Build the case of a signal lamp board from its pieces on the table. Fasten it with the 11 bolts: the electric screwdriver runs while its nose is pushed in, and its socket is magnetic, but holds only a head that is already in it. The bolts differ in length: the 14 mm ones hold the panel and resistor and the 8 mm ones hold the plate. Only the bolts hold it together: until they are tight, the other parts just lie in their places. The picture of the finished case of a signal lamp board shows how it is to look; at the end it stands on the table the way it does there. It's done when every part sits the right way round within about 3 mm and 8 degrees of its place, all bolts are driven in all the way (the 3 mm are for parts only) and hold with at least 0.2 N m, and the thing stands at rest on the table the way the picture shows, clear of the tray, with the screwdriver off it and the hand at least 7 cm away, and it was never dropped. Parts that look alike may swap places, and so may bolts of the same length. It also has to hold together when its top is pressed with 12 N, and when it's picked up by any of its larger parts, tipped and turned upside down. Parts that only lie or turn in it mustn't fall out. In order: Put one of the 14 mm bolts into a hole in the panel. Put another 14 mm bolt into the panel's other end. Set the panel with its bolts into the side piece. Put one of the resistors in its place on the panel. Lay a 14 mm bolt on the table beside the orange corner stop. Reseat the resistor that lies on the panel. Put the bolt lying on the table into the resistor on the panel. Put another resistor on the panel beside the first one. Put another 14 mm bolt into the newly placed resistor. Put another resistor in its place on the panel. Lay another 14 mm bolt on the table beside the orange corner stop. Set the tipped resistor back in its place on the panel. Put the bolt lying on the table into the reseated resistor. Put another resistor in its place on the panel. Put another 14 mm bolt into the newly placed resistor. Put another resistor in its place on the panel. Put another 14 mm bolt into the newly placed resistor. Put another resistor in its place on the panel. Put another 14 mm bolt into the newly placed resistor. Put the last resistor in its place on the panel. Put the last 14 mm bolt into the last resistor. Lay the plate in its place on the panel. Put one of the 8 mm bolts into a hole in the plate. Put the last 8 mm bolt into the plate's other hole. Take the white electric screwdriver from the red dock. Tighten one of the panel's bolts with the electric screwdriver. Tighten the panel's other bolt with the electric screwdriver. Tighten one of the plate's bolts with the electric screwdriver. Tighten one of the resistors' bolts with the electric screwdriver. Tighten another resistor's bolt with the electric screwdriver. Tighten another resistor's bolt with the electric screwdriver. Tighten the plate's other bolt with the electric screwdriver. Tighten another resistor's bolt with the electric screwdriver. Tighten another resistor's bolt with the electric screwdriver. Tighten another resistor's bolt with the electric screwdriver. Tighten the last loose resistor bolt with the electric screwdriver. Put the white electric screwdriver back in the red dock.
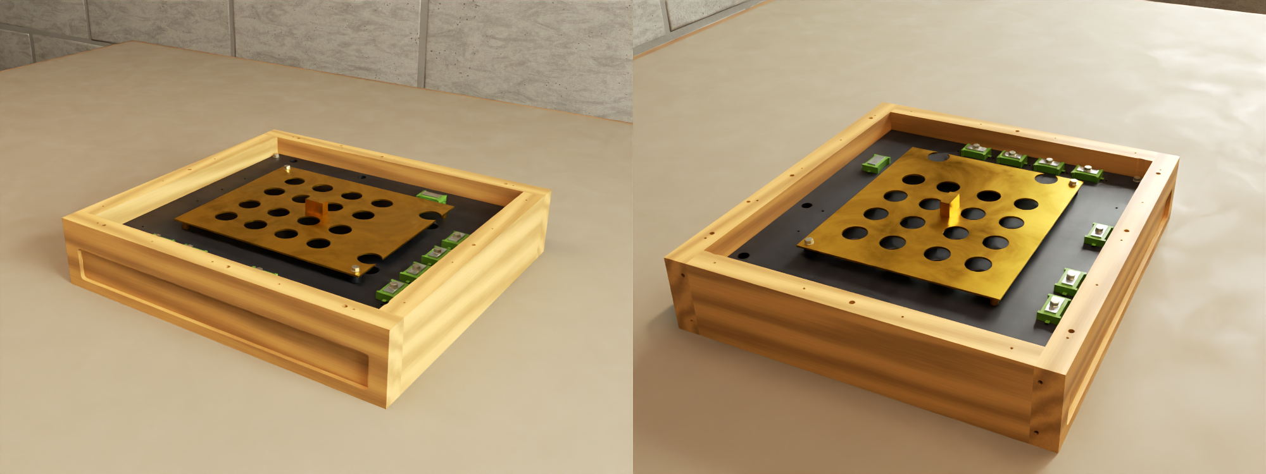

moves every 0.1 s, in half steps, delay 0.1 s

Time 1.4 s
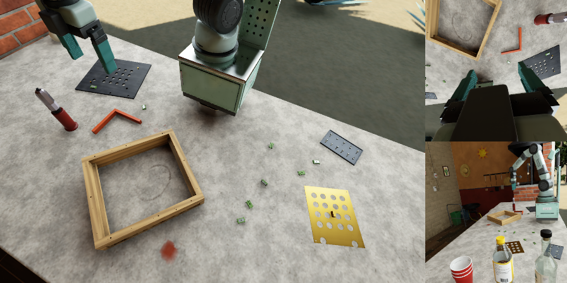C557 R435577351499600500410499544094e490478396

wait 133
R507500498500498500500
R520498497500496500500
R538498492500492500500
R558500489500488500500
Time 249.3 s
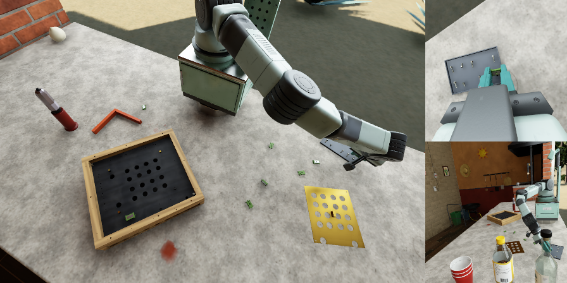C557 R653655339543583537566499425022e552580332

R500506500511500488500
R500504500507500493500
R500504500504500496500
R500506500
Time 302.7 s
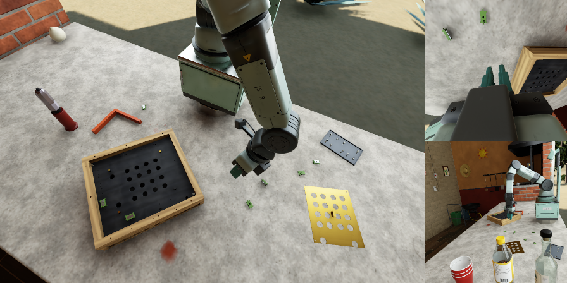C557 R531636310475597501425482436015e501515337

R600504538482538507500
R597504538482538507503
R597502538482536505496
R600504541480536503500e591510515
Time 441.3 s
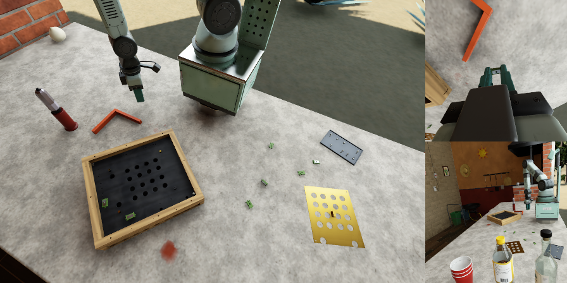C557 R436644393498600498466501594022e442507395

R478402476490490513500
R473404471488486516500
R467404462482484522500
R464410454478480526500
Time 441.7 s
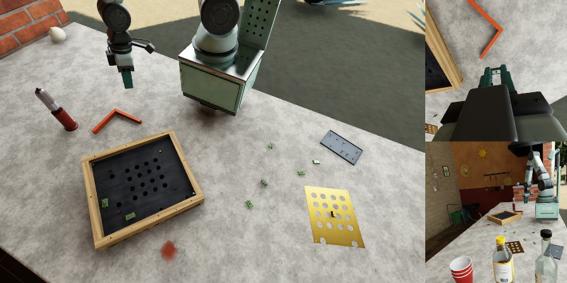C557 R431623387487599490458504590022e460490405

R458412446476478530500
R451416439475474534500
R447424434472472540500
R442428427470472543500
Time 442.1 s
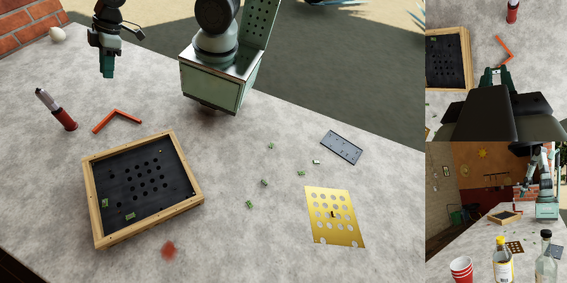C557 R421604375468589469441506580022e473482419

R445436425468474544500
R445440425470474546500
R444446426468474547500
R445452425467476549500
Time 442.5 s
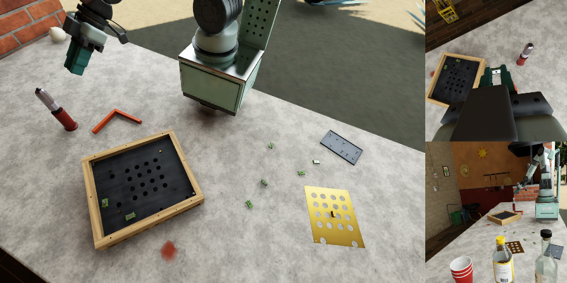C557 R409589359450566444425499566022e472484427

R445458425468478550500
R445462425468480550500
R448466425468482550500
R448468425467484551500
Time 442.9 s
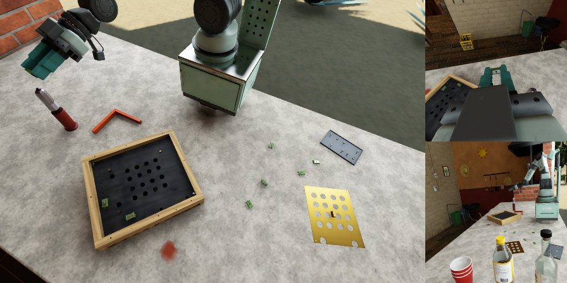C557 R397580343443530423418484554022e455495430

R449472429466486550500
R454478433467490549500
R459484438470492543500e423608476
R467492451475494534500
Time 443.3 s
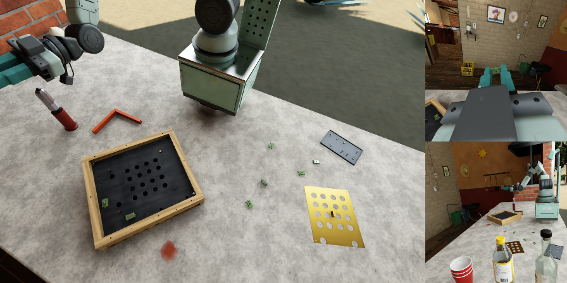C557 R387574328447489416422466553022e435515428

R478498468482498522500
R488502483490500513500
R494502492494500506500
hold
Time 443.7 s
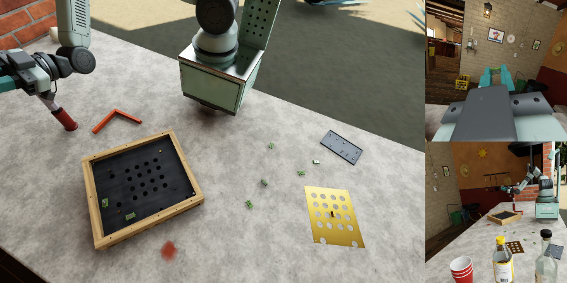C557 R382573322452471417427461556022e427529424

hold
R500500500
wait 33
R506502494506496491500
R515504487512492479500
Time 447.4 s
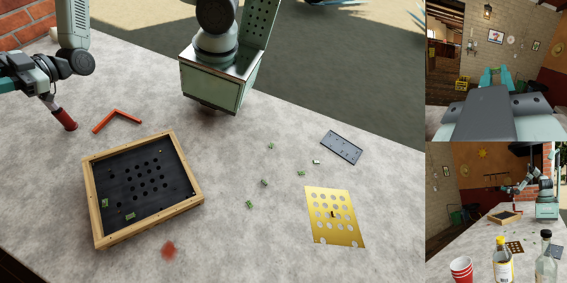C557 R382573321452471417427461556022e426530423

R526508478518490464500
R535512473522488454500
R539518471526490447500
R541522472529492447500
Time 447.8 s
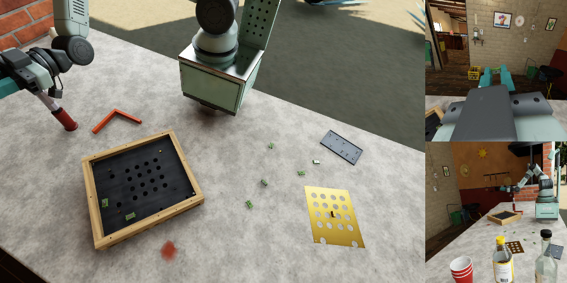C557 R388575317454493411415475546022e431520422

R541524472530496449500
R541526472530500449500
R542530474533502449500
R545534474536504448500
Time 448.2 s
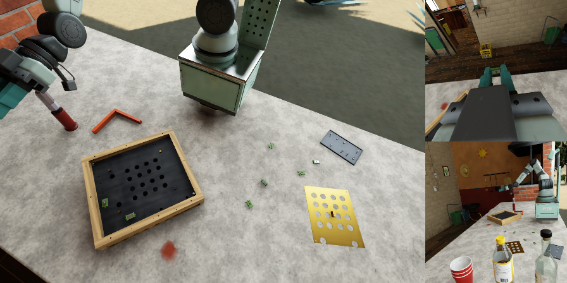C557 R396580311461529413409501541022e440507418

R543536478536508451500
R545540477539512454500
R546546478540514455500
R545548479540516461500
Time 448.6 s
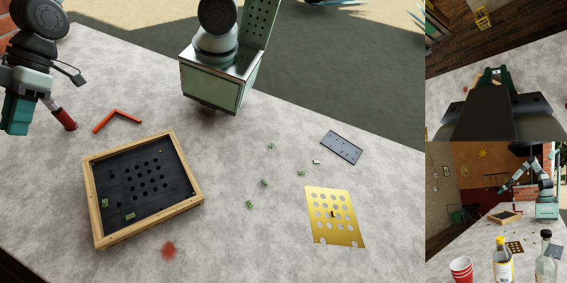C557 R406588305474564428416523550022e446500407

R545552479543520464500
R545558479546522467500
R542568482545524471500
R544580484546526475500
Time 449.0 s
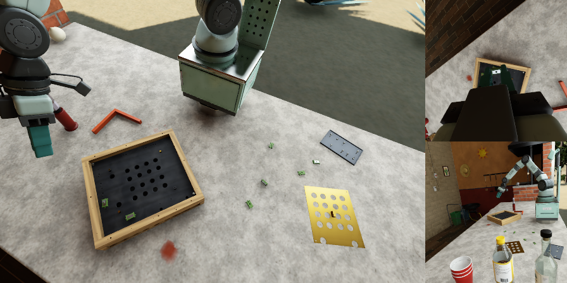C557 R415600300488589455432526569022e453500385

R539588485542522482500
R535596487538520487500
R528602491531516491500
R521602493523512494500
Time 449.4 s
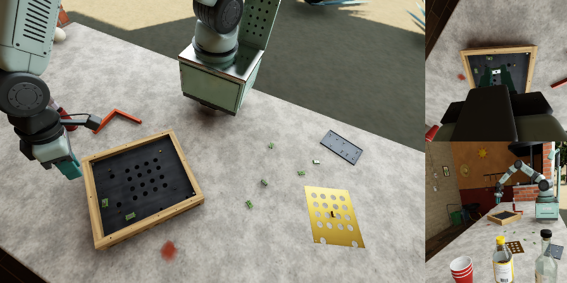C557 R424619297497599487449510586022e456511362

R513588496514508497500
R506576497507504498500
R503556500503502500500
R503534500
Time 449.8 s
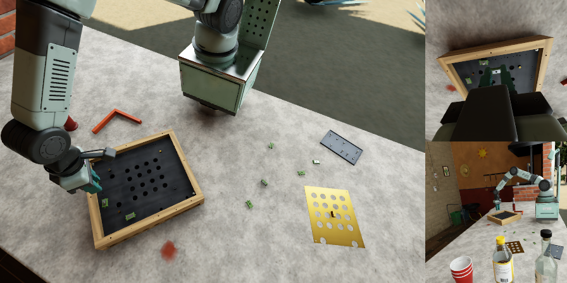C557 R427639296500600500455501589022e455526350

R501518499501500501500
R500508500
hold
R500500500
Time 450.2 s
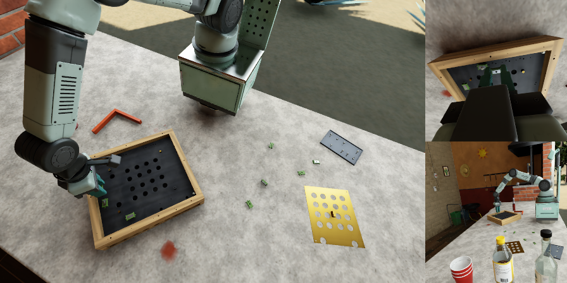C557 R427644296500600501456499590022e455530348

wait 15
R499504499
R499508499
R499510499
R497510497e492510503
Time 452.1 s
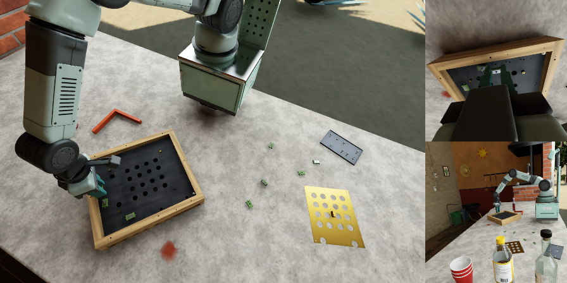C557 R427645296500600501456499590022e455530348

R497510497
R497510500
R499510499
R499508499
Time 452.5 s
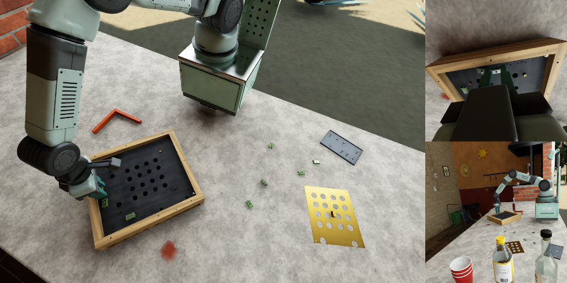C557 R427647295500600501455499590022e454533348

R500508500
R500508500
R500506500
R500504500
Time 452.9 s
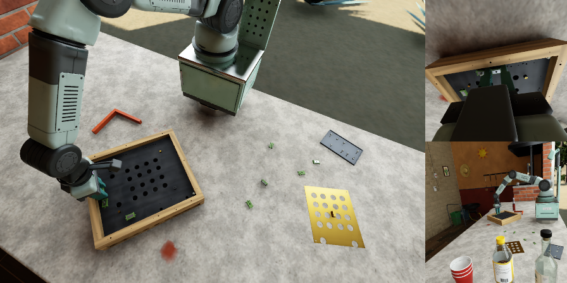C557 R427649295500600501456499590022e454534348

R500504500
R500504500
R500504500
R500506500
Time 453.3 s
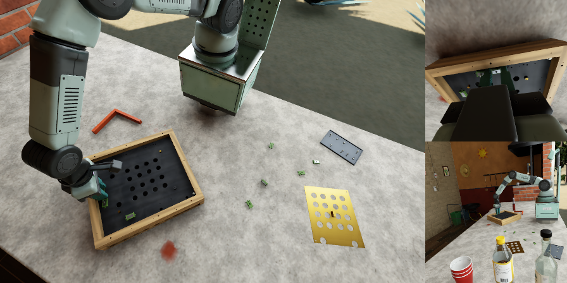C557 R427650295500600501456499590022e453535347

R500506500
R500500500
hold
hold
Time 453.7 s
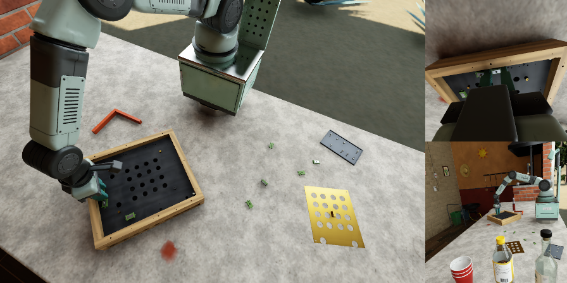C557 R427650295500600500456499590022e453535347

hold
hold
hold
hold
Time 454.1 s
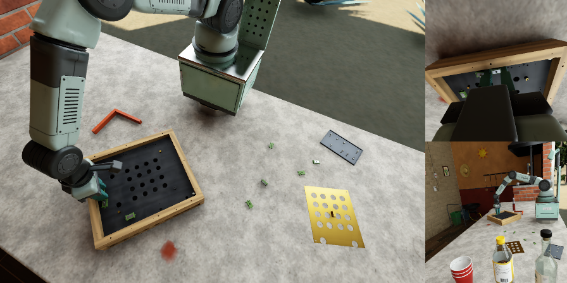C557 R427650295500600501456499590022e453535347

hold
R501502501
hold
hold
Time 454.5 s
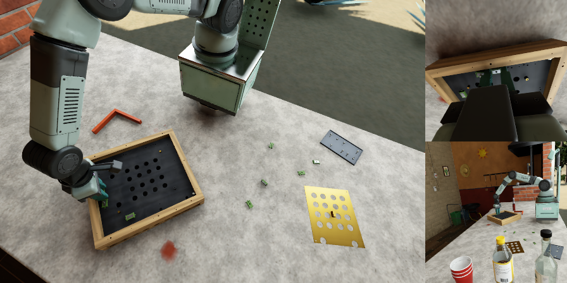C557 R427650295500600500456500590022e453535347

hold
hold
hold
hold
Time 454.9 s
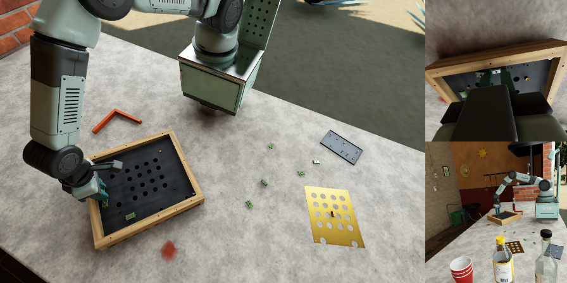C557 R427650295500600500456500590022e453535347

hold
hold
hold
hold
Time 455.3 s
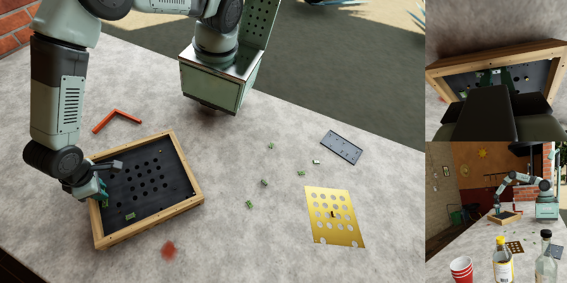C557 R427650295500600500456500590022e453535347

hold
hold
hold
hold
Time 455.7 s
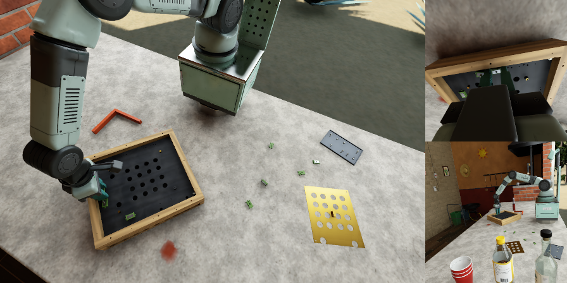C557 R427650295500600500456500590022e453535347

hold
hold
hold
hold
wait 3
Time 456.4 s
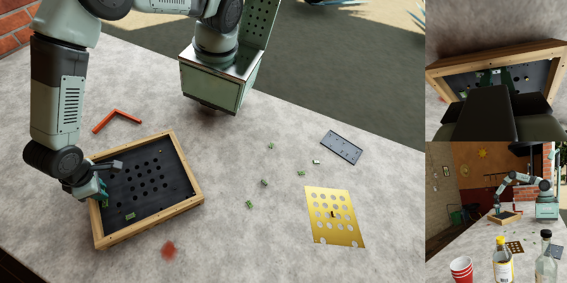C557 R427650295500600500456500590022e453535347

hold
hold
hold
hold
hold
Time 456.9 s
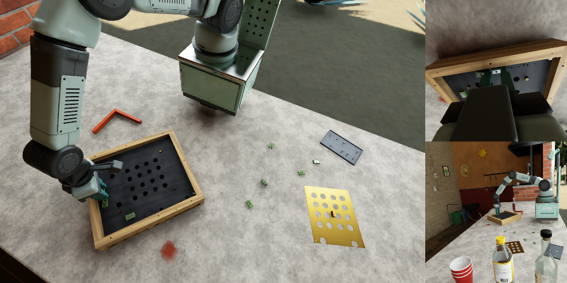C557 R427650295500600500456500590022e453535347

hold
hold
hold
hold
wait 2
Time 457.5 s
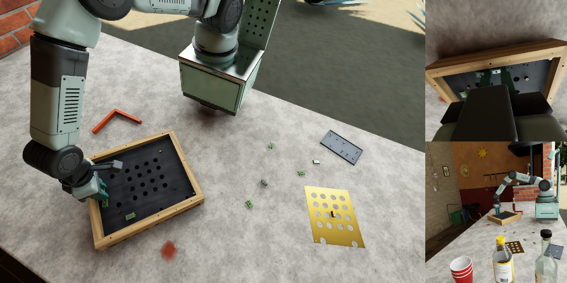C557 R427650295500600500456500590022e453535347

hold
hold
hold
hold
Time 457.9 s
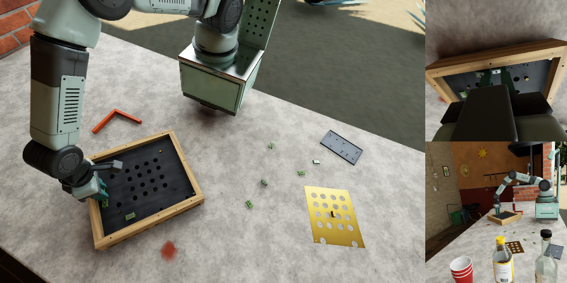C557 R427650295500600500456500590022e453535347

hold
hold
hold
hold
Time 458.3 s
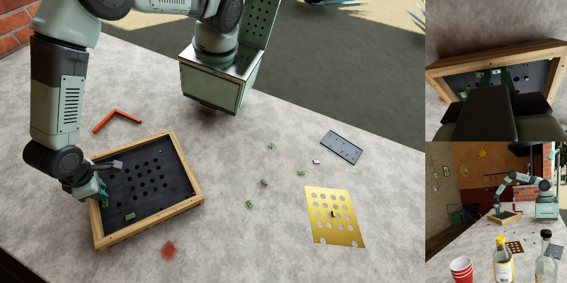C557 R427650295500600500456500590022e453535347

hold
hold
hold
hold
hold
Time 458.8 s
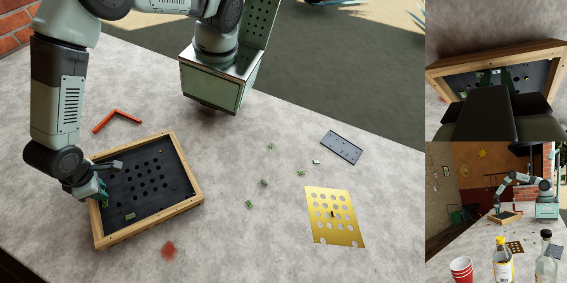C557 R427650295500600500456500590022e453535347

hold
hold
hold
hold
hold
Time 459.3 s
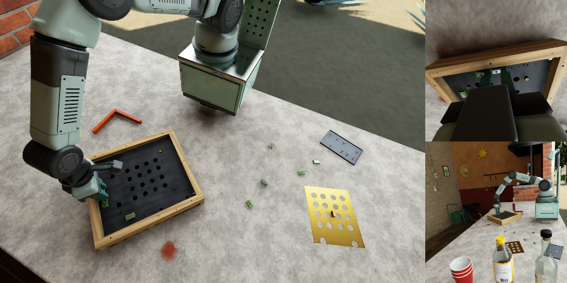C557 R427650295500600500456500590022e453535347

hold
hold
hold
hold
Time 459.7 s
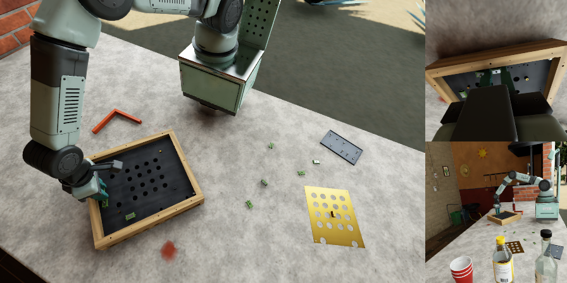C557 R427650295500600500456500590022e453535347

hold
hold
hold
hold
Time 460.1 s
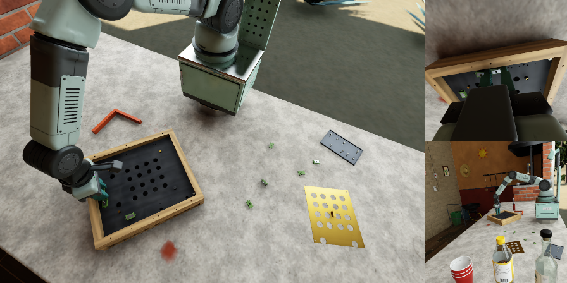C557 R427650295500600500456500590022e453535347

hold
hold
hold
hold
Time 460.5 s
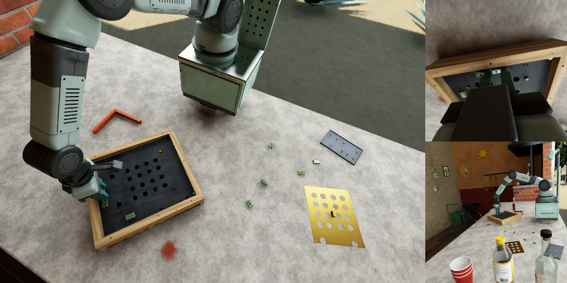C557 R427650295500600500456500590022e453535347

hold
hold
hold
hold
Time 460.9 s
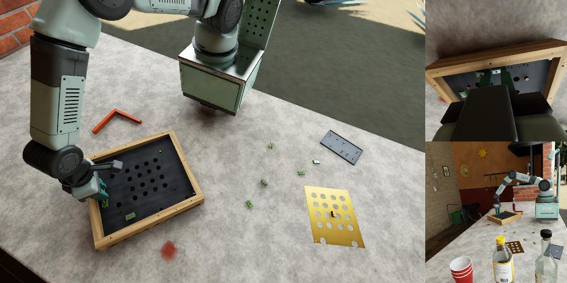C557 R427650295500600500456500590022e453535347

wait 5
R500500500
hold
hold
R500500500500500500515
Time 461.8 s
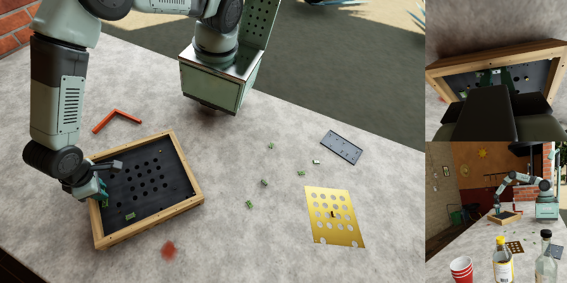C557 R427650295500600501456499590022e453535347

R500500500500500500503
R500496500
R506488494499500499494
R507476498
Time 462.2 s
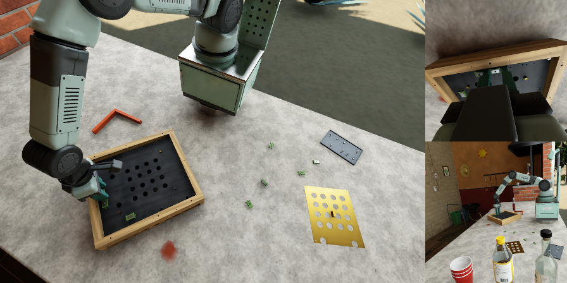C557 R427649295500600501456499590025e453534347

R521460501501500501500
R544456501503498503496
R576466502503494503500
R595478503504494504494
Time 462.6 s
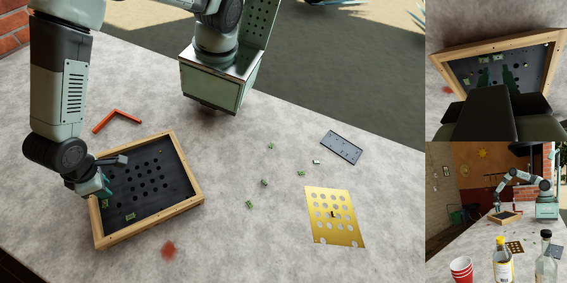C557 R434641295499600501455498589029e458527348

R603484502506494506500
R603488505504494507500
R606492508504494507500
R605494509503494506500
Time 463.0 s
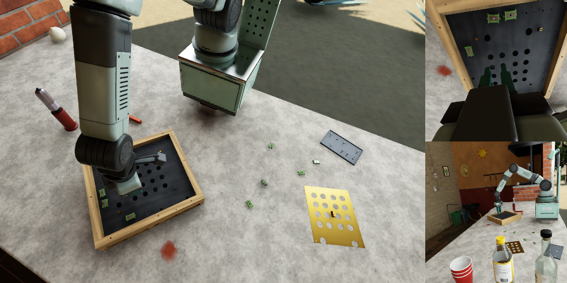C557 R457638296494600504451493587023e473518344

R603494511503494506500
R608494512502494507497
R608496515503494508507e582482493
R606498517502494507505
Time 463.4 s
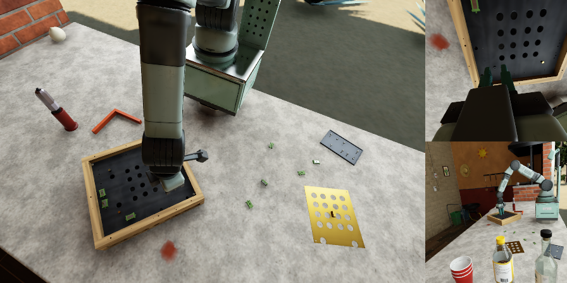C557 R480637298489599505447489584022e491512341

R605498518502494507500
R601498519502494507500
R602498521499494507500
R601498522499494507500
